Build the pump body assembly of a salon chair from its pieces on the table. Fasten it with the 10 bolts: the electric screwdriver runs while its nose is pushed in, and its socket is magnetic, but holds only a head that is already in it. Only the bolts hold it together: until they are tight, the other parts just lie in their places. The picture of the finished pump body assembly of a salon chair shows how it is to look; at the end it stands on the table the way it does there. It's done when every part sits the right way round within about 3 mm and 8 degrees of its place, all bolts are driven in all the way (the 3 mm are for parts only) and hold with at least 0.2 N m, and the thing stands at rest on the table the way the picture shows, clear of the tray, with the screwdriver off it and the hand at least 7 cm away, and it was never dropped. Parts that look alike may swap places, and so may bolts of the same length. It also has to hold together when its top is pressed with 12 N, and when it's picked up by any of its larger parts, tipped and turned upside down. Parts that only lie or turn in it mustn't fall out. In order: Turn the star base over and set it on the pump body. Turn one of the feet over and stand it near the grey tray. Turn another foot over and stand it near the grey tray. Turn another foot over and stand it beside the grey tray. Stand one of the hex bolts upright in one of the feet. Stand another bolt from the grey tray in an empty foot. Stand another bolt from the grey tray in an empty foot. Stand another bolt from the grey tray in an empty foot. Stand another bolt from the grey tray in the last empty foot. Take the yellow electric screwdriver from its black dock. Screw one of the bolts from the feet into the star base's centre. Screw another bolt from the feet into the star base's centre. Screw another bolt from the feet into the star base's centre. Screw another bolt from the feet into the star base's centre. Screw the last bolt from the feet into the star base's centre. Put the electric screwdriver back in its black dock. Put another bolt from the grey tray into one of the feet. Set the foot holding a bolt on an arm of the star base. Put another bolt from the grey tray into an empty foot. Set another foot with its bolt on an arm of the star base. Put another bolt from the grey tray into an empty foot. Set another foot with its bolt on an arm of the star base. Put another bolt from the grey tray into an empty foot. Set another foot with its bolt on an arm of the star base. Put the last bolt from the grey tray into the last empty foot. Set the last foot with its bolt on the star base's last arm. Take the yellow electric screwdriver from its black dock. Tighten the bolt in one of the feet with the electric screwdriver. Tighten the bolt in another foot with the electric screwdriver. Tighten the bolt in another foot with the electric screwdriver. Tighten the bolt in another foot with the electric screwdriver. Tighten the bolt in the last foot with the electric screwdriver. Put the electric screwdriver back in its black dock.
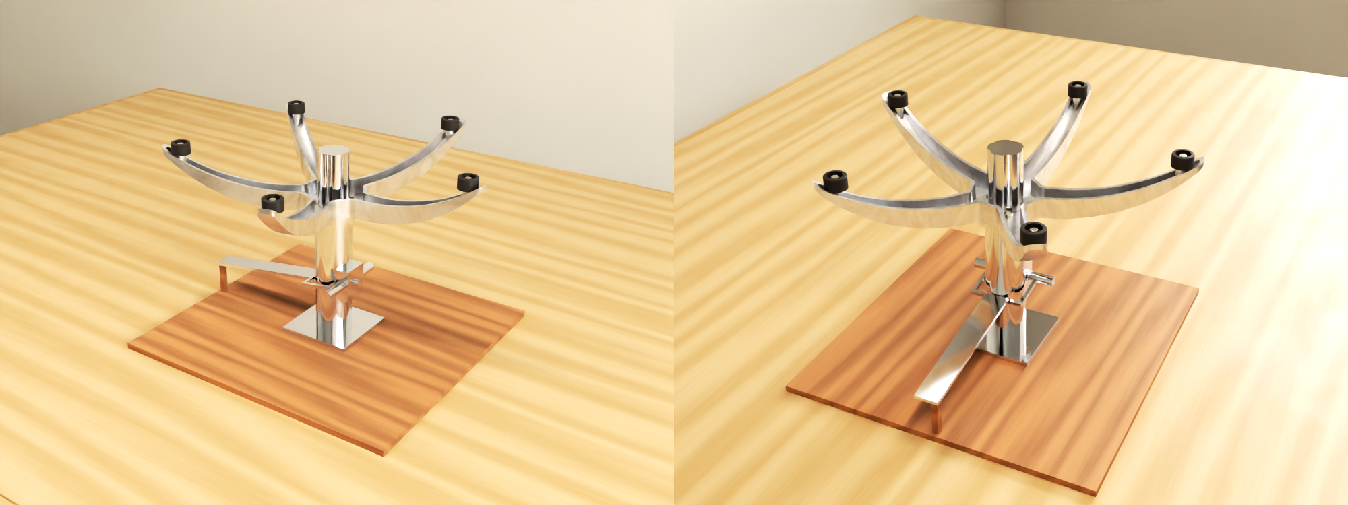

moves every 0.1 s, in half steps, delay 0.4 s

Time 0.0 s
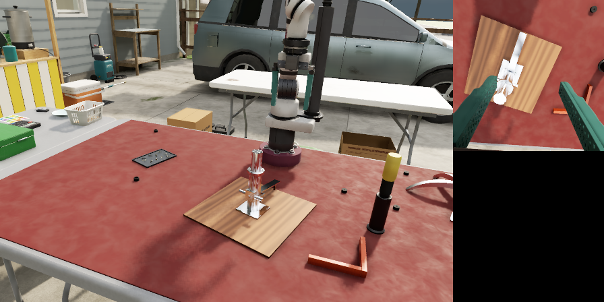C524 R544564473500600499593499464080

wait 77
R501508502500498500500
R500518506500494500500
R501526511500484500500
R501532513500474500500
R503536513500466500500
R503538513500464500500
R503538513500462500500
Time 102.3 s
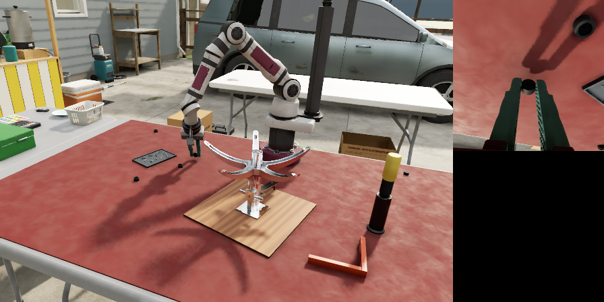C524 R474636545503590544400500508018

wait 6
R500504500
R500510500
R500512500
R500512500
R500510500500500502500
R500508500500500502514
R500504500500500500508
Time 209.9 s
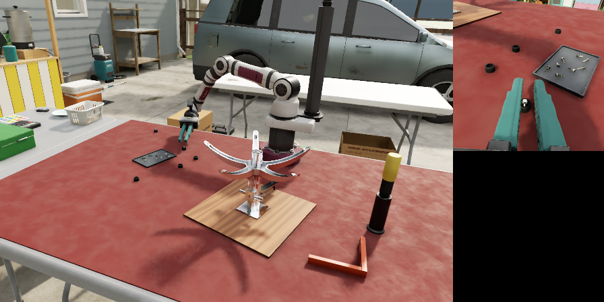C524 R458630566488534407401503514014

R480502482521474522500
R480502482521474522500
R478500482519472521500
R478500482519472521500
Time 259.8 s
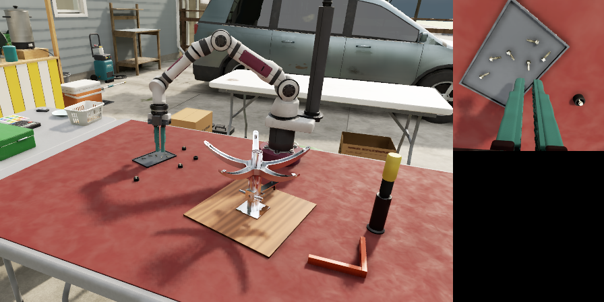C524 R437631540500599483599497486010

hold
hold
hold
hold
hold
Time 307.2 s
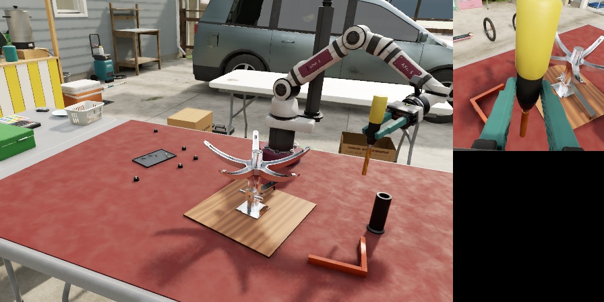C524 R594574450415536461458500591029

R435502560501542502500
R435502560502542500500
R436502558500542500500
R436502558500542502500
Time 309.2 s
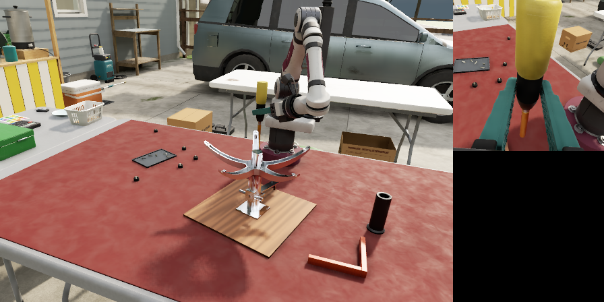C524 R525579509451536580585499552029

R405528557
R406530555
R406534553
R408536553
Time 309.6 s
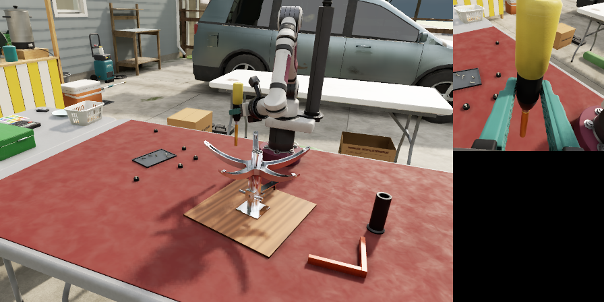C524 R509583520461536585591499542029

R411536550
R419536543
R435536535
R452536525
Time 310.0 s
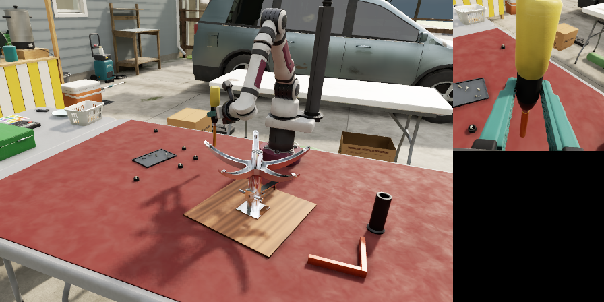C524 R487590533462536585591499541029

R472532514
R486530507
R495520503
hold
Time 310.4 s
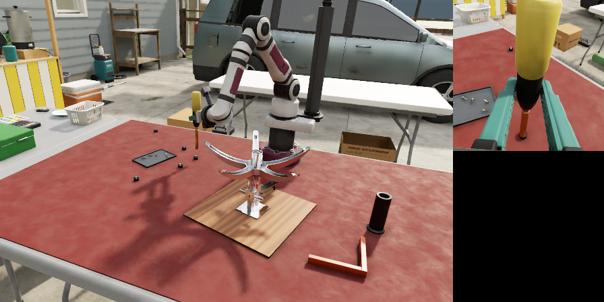C524 R471598543462536585591499541029

hold
R500500500
hold
hold
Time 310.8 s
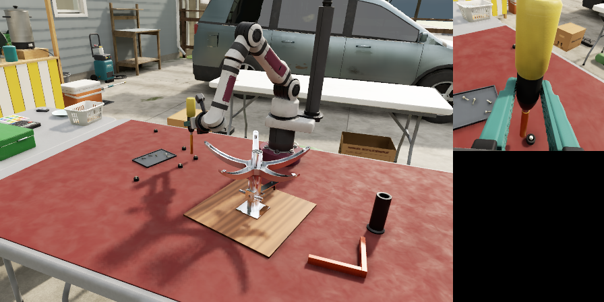C524 R467603545461536585591500542029

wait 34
R504498501
R511498505
R516500508
R518500509
R515502508
R509506504
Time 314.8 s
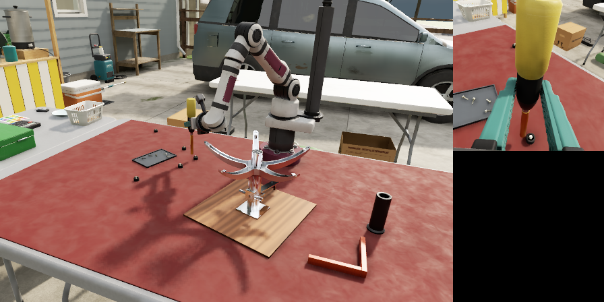C524 R467604545461536585591500542029

R504510501
R500508500
R498506501
R499506504
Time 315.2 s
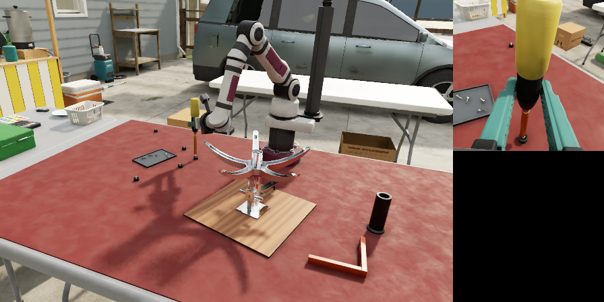C524 R470604547461536585591500542029

R500506502
R500504500
hold
R500504500
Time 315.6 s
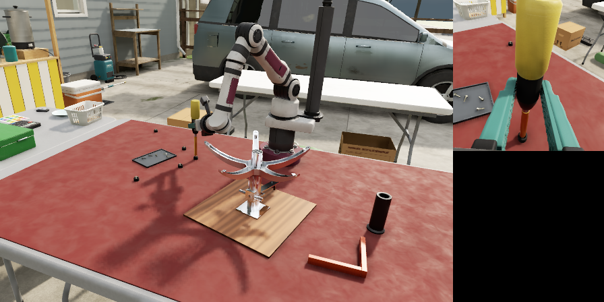C524 R470606547461536585591500542029

R500506500
R500506500
R500506500
R500506500
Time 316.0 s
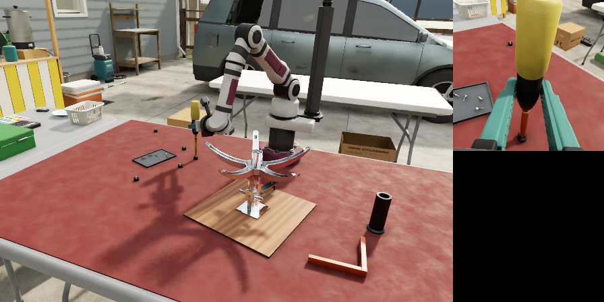C524 R470607547461536585591500542029

R500506500
hold
R500502500
R500494500
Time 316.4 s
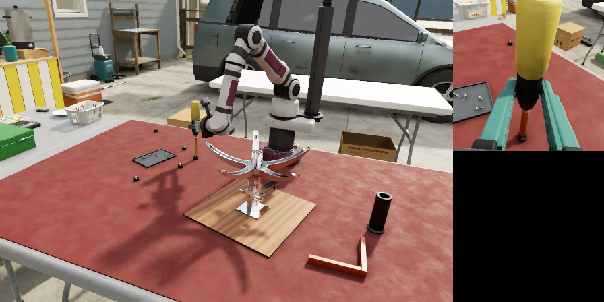C524 R471607547461535585591500542029

R500488500
R500486502500506500500
R500484502502514500500
R502482500502524500500
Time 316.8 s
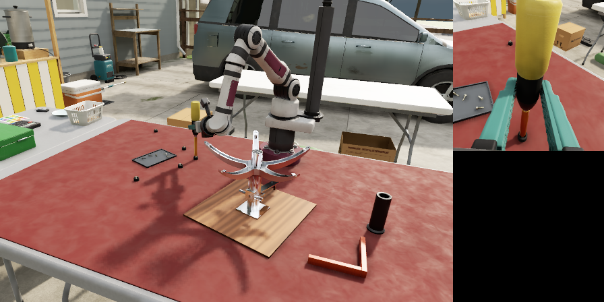C524 R471607547461535585591500542029

R500486500500530500500
R494492499500534500500
R488496497502534500500
R486498497502532500500
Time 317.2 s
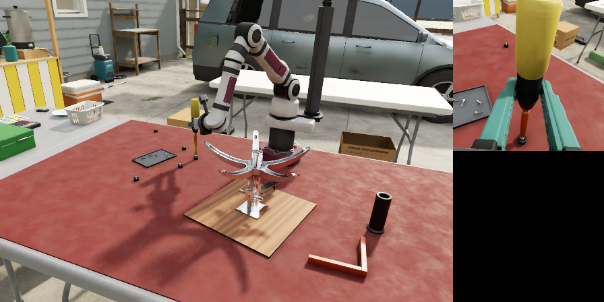C524 R471604547467535587593500536029

R486500499502526500500
R488502499500518502500
R490502498500510502500
hold
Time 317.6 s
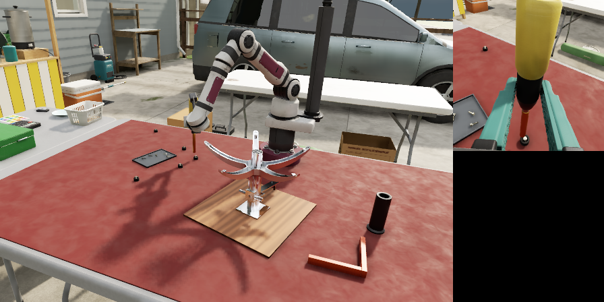C524 R470603547486536592599499515029

hold
hold
hold
hold
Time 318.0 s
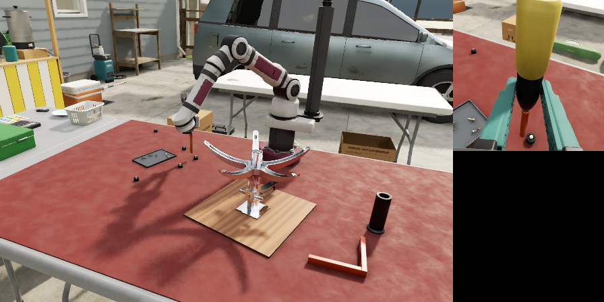C524 R467603547500536593600500500029

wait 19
R506500501
R514500501
R520502501
R522504502
R516506500
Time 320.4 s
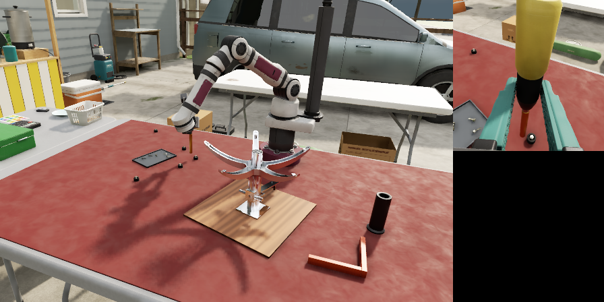C524 R467603547500536593600500500029

R508508500
R502508500
R501508502
R501506502
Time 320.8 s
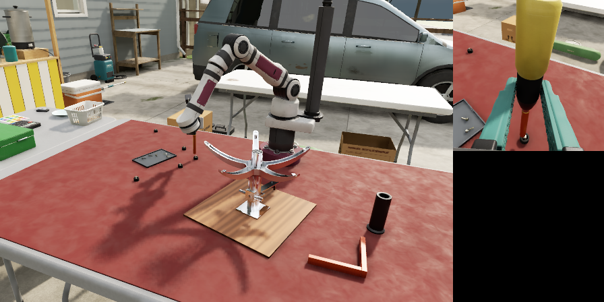C524 R471604547500535594600500500029

R501506502
R500504502
R500504500
hold
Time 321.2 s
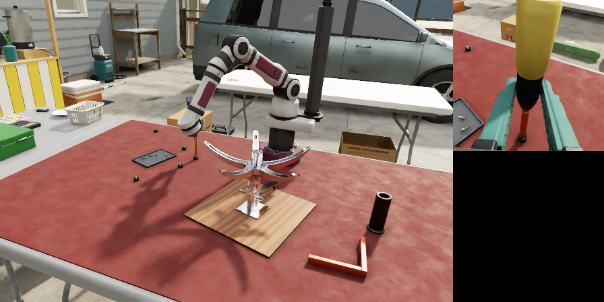C524 R472606547500535594600500500029

R500504500
R500506500
hold
R500506500
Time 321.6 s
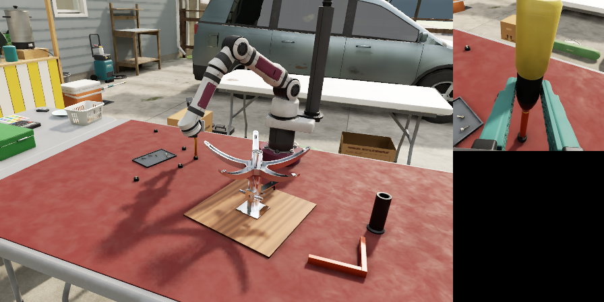C524 R472607548500535594600500500029

R500506500
R500506500
hold
R500498502
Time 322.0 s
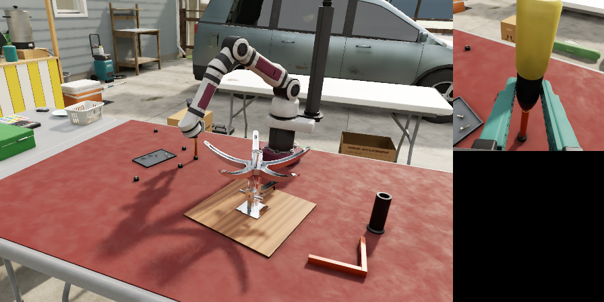C524 R472607547500535594600500500029

R498490501
R498488500500498500500
R500488500500494500500
R500484500500484500500
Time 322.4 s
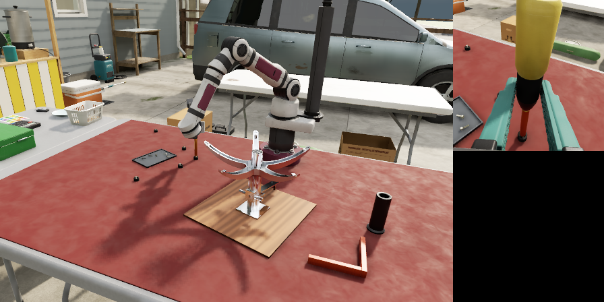C524 R472607547500535594600500500029

R498482500500474500500
R493486496502468500500
R487492493502466500500
R484496490500466500500
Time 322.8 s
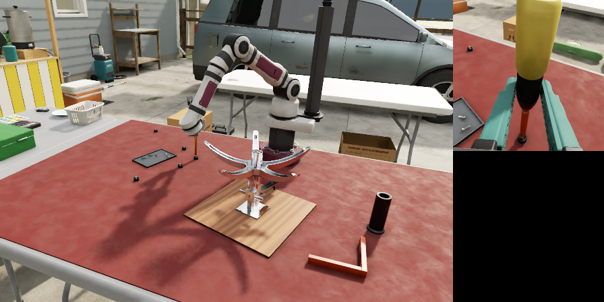C524 R471605548498535594600500502029

R483498487500468500500
R484500490500474500500
R488502491500482500500
R493500494
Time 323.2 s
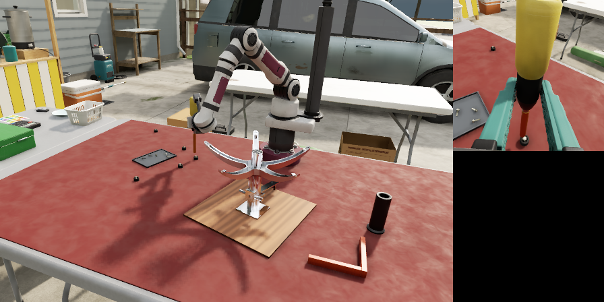C524 R470603547478535591597500523029

R497500497500498500500
hold
hold
hold
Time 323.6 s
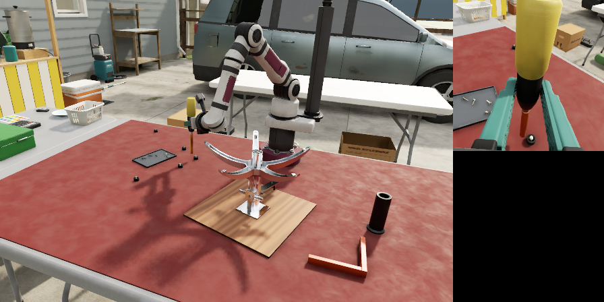C524 R467603545461535585591500541029

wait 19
R507500504
R515500508
R520502509
R522504510
R515506506
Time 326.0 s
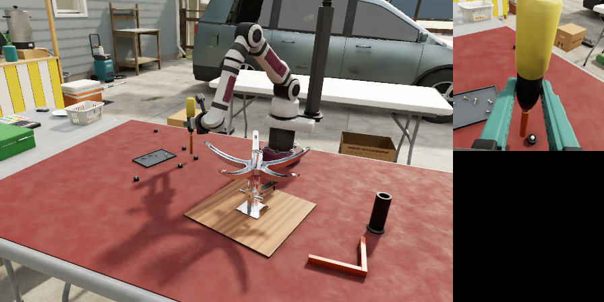C524 R467603544460535585591500542029

R505508503
R500510502
R500508502
R500506502
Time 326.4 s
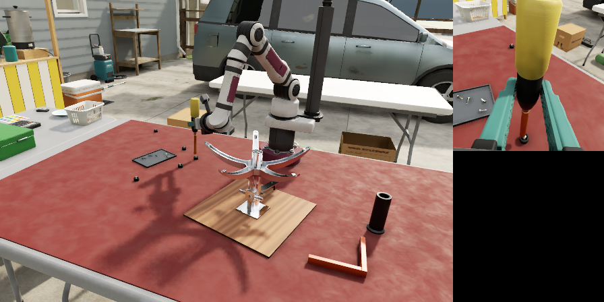C524 R471604546460535585591500542029

R500506502
R500504502
R500502500
R500504500
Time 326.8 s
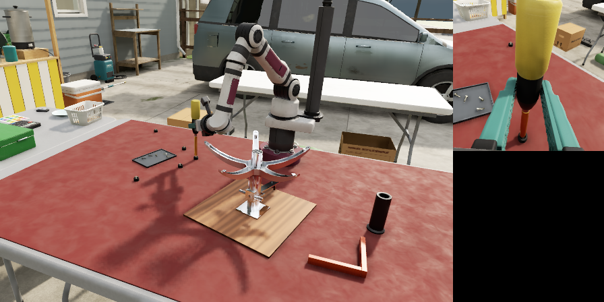C524 R471606547460535585591500542029

R500506500
R500506500
R500506500
R500506500
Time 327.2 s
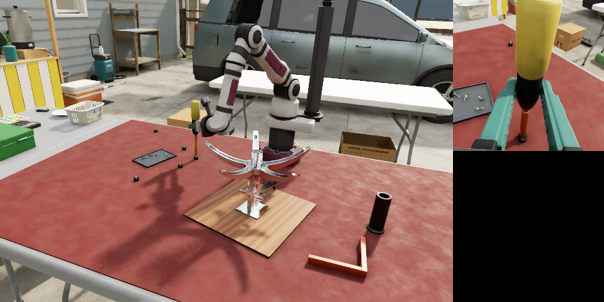C524 R471607547460535585591500542029

R500506500
hold
hold
R500498500
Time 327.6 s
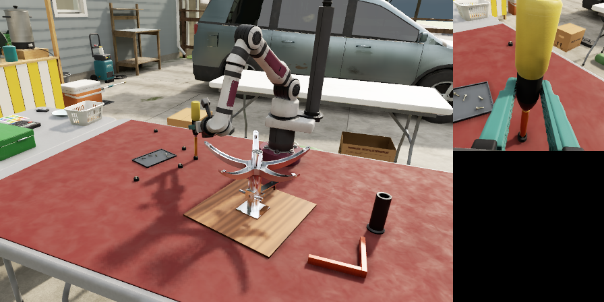C524 R471607547460535585591500542029

R500490500
R500486500498502500500
R500486500500508500500
R501484502502518500500
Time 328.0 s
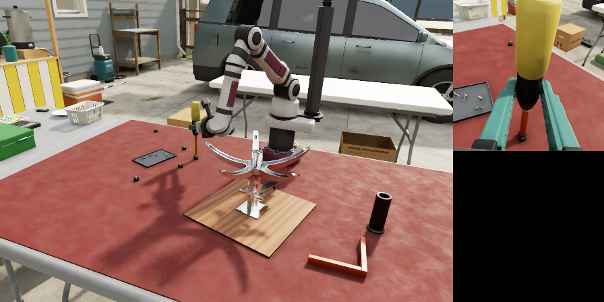C524 R471607547460534585591500542029

R501484502502526500500
R498488500500532500500
R490494498500534500500
R486498499500534500500
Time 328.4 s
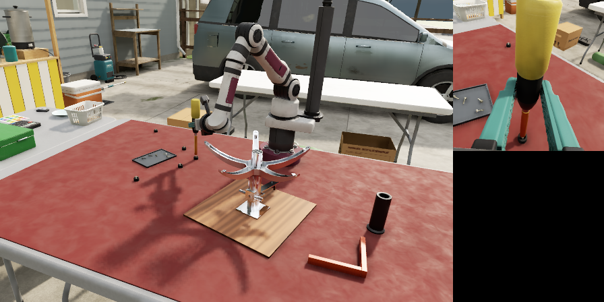C524 R471605547462535586592500540029

R486500499500530500500
R488500497500524500500
R488502497502516500500
hold
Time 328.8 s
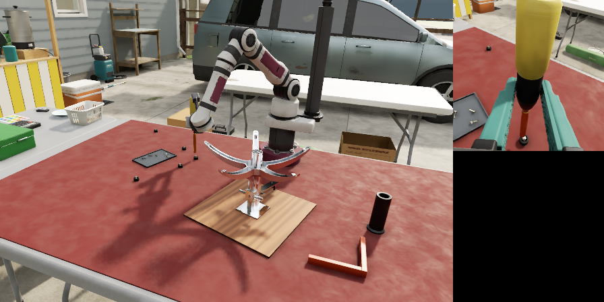C524 R470603547482535592598499519029

R496500501
hold
hold
hold
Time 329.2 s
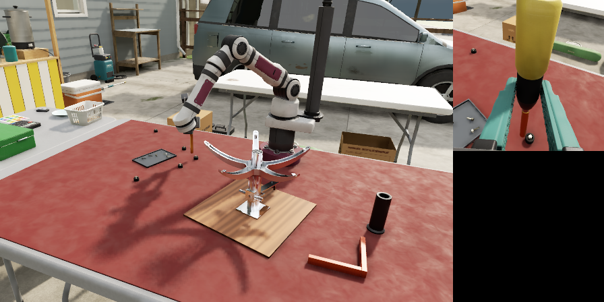C524 R467603547500535594600499500029

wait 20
R506500500
R514500501
R520500501
R524502502
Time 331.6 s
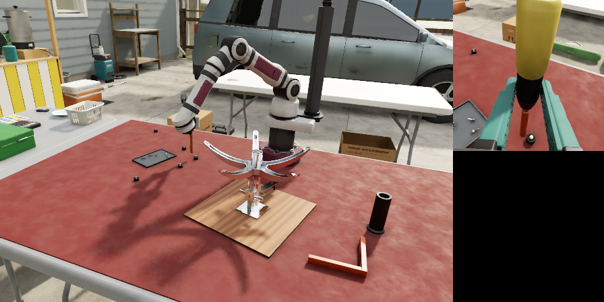C524 R467603547500535594600499501029

R516506500
R506510500
R502510500
R501508502
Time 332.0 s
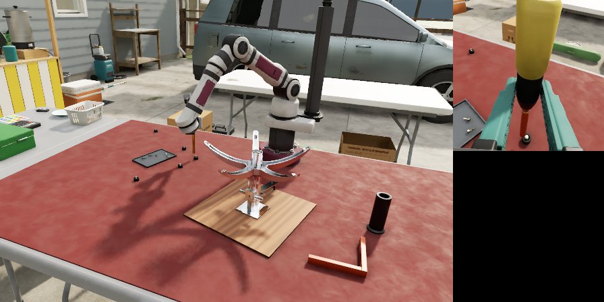C524 R470604547499535594600500501029

R501506502
R501506502
R500504502
R500504500
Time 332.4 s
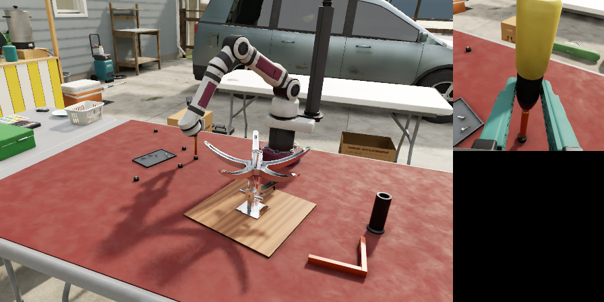C524 R472605547500535594600499501029

R500504500
R500506500500500500500
hold
R500506502
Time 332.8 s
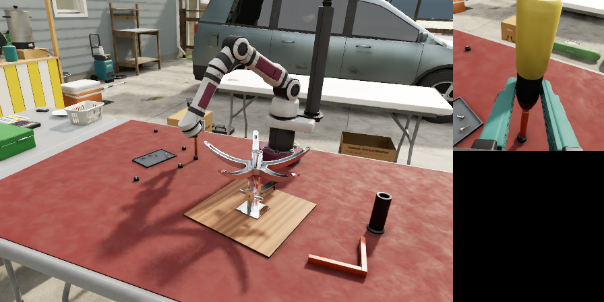C524 R472606547500535594600500500029

R502506500
R500506500
hold
R500504500
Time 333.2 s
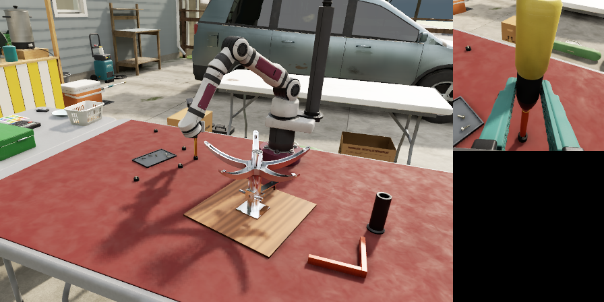C524 R471607547499535594600500501029

R500498500
R500490500
R500486500498498500500
R500484500500494500500
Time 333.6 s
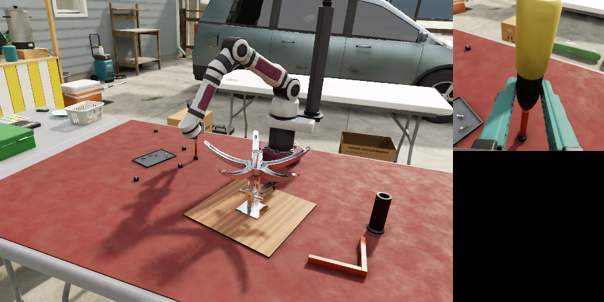C524 R472607547500534594600500501029

R498484500500484500500
R496482499500474500500
R493486496500468500500
R489492493502468500500
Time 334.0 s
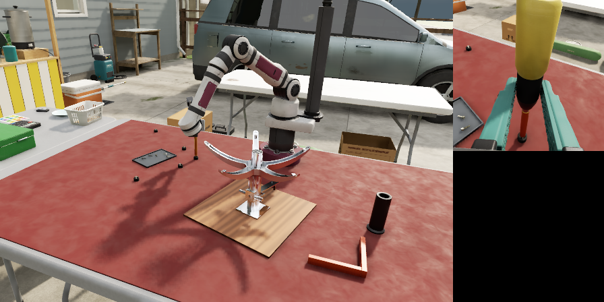C524 R472606547499535594600500501029

R486498490502468500500
R484500490500468500500
R484500490500474500500
R486500490500482500500
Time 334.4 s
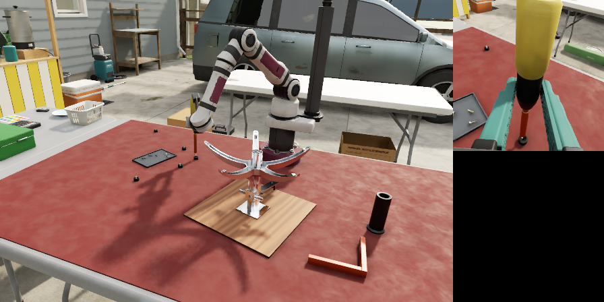C524 R470603547481535592598500521029

R491500494500490500500
hold
hold
hold
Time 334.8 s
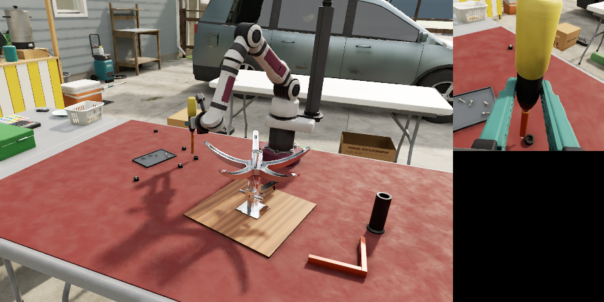C524 R468603545464535586592500539029

hold
hold
hold
hold
hold
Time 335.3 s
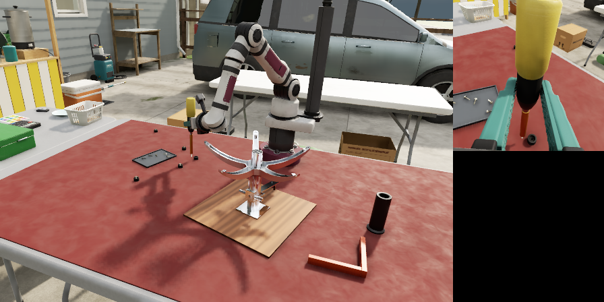C524 R467603544460535585590500543029

hold
hold
hold
hold
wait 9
